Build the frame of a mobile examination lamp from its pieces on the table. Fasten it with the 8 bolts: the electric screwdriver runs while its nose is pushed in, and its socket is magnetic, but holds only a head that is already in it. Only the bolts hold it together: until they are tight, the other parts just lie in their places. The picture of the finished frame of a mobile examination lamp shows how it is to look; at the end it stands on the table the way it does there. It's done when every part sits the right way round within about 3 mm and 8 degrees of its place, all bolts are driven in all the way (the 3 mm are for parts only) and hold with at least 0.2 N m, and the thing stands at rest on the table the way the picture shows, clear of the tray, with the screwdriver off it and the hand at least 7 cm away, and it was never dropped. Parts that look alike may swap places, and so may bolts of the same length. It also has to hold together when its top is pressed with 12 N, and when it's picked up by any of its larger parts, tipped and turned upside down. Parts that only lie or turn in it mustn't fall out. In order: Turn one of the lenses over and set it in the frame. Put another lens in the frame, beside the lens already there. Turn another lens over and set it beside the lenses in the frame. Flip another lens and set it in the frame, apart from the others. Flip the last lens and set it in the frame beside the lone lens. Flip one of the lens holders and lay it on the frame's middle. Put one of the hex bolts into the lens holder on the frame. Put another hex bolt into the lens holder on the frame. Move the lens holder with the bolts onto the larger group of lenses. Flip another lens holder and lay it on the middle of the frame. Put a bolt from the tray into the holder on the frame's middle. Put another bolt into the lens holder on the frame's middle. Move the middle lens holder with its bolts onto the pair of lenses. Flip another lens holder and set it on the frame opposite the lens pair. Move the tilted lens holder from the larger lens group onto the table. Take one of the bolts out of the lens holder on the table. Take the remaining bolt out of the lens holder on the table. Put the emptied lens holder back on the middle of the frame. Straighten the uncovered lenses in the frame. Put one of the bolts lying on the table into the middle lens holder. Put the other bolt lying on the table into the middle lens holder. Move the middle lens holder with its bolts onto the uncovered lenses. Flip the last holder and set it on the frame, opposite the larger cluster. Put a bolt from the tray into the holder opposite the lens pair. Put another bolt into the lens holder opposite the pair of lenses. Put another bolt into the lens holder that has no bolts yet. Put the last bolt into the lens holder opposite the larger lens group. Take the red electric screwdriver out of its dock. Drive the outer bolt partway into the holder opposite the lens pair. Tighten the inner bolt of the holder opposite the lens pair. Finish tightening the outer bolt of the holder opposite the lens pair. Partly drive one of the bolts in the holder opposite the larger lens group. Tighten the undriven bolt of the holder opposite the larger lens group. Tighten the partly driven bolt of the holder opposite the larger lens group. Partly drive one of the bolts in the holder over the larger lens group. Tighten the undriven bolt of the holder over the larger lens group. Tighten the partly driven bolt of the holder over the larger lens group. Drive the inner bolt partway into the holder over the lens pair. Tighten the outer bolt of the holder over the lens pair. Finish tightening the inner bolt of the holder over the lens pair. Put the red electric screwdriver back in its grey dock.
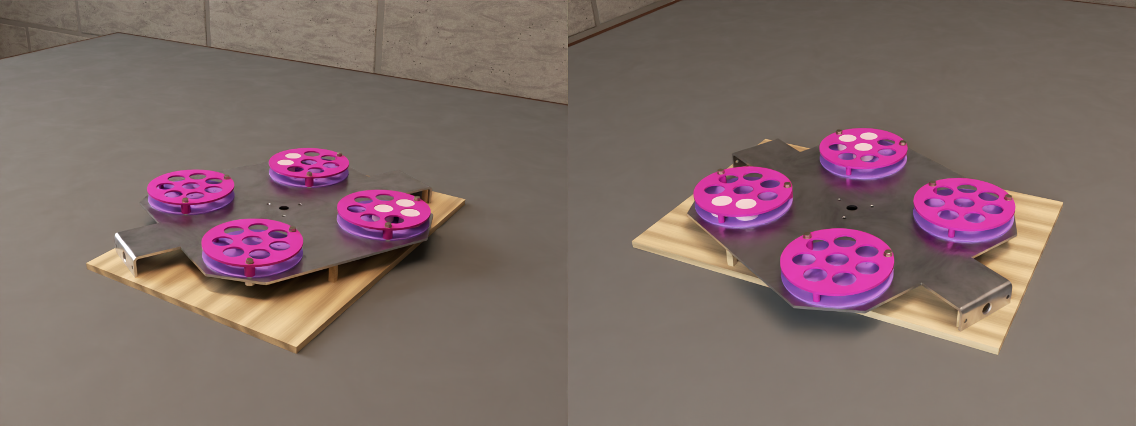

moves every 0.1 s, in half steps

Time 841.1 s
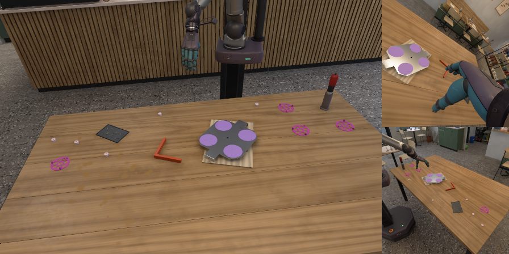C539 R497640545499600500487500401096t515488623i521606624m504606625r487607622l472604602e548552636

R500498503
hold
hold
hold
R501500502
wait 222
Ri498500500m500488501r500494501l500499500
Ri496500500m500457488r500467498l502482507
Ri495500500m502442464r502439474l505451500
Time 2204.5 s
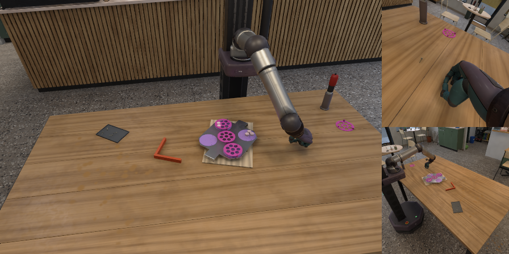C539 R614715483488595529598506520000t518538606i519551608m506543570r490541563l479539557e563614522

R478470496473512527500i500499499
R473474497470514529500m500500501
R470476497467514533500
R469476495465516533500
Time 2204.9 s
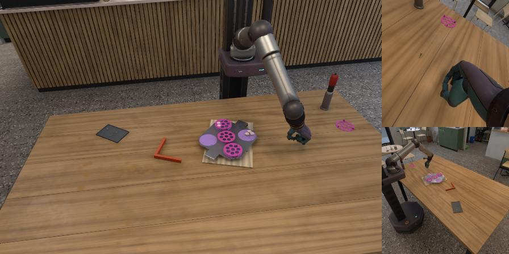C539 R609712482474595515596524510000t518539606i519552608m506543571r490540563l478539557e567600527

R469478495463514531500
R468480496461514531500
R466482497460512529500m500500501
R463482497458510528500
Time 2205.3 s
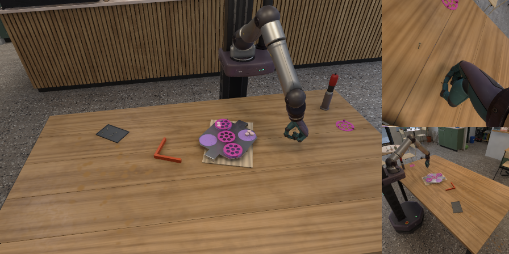C539 R604709480459591498591541496000t518539606i519552608m506543572r490540563l478539557e574588534

R463482497457510526500
R462484495456508524500
R460486497455506523500r500500501
R459486498454502521500
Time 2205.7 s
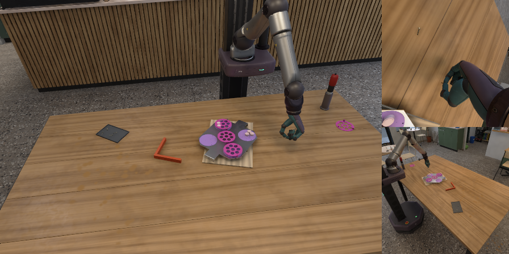C539 R597706479447582480584550481000t518539606i519552608m506543572r490540564l478539557e583580542

R457488499452500520500
R456488500451496518500
R454488498452494515500
R453486500453490514500
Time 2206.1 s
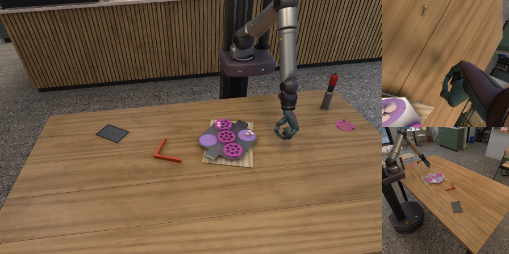C539 R592704478440571462580552471000t518539606i519551608m506543572r490540564l478539557e595578550

R450488499454488511500
R448488500455482510500
R446488500456478507500
R444488501457474506500
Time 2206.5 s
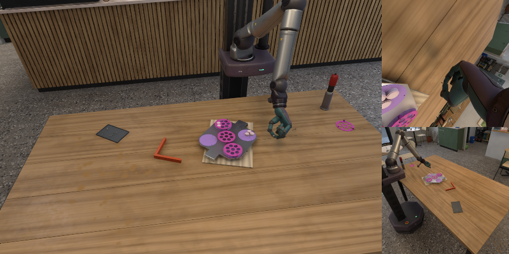C539 R583702476442554439581548465000t518539606i519551608m506543572r490540564l478539557e605580554

R440490502461470504500
R438492503466466500500
R436492504470462497500
R436492504476458495500
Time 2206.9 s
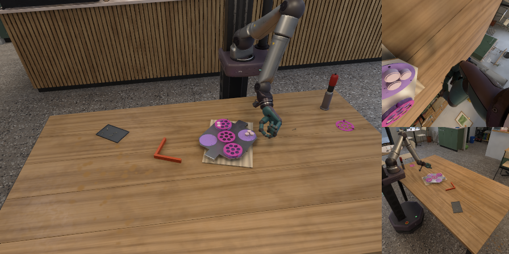C539 R574700476454540421586542472000t518539606i519551608m506543572r490540564l479539557e602584548

R436492504481456494500
R436492504487454492500
R435492503495452489500
R434492504502452489500
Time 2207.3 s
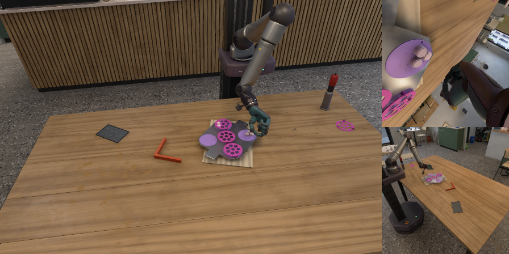C539 R565699476477536410592537491000t518539606i519551608m506543572r490540564l478539557e590587539

R434492504507452490500
R436494504514452492500
R439494505520454493500
R441494503524456492500i500499500
